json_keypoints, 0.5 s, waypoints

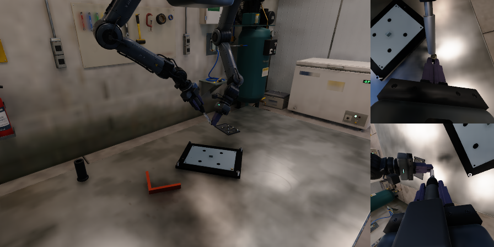R 12 -19 227, 13 54 -83, 19 -83 -52, 32. L 35 76 104, -8 -59 -80, -92 36 -18, 5. Base. Camera 814 -782 608, -70 58 -40, 64 77 -1
{"right": {"points": [-3.4, -83.9, 326.7, 7.3, 3.0, 240.6, 17.0, -40.2, 213.8]}, "left": {"points": [44.6, 146.9, 199.9, 24.0, 80.2, 101.5, 46.5, 71.4, 105.8]}, "base": [0.0, 0.0, 0.000]}

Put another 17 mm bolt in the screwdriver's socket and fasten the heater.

{"right": {"points": [-3.5, -84.2, 327.3, 8.2, -1.3, 238.7, 16.0, -36.2, 217.0]}, "left": {"points": [43.6, 144.0, 209.1, 28.8, 74.7, 111.7, 46.5, 66.7, 116.7]}}
